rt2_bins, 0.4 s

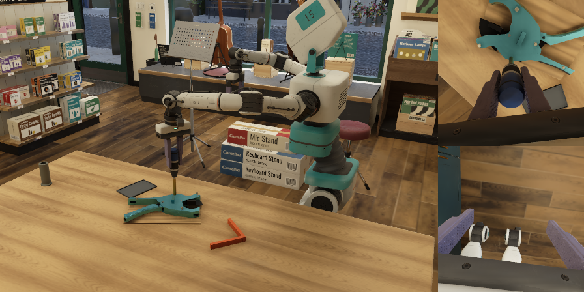R 485 -64 254, 0 0 -100, -1 -100 0, 128. L 451 567 176, 0 0 -100, 50 87 0, 35. Base. Camera -398 1856 868, 42 -83 -37, -89 -46 1

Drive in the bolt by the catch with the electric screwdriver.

0 128 128 128 128 128 128 0 128 128 127 128 128 128 206 128 128 128
